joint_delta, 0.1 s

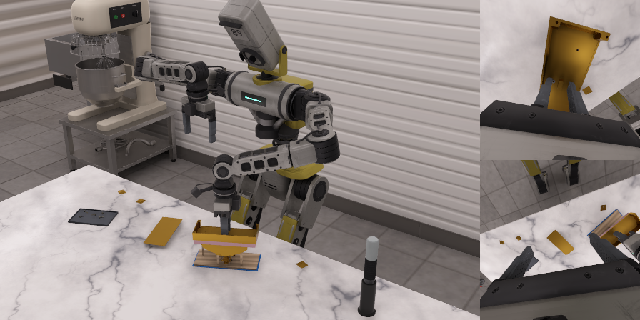R joints 109 21 -83 108 -69 97 -91, 341 -28 322, 0 0 -100, 0 100 0, 110. L joints 89 45 -101 95 -92 78 -4, 468 214 113, 0 0 -100, -82 -58 0, 30. Torso joints 398. Base. Camera 1530 1322 1031, -65 -64 -41, -69 72 -2

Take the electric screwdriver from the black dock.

L525504515508520531501500 B500500500
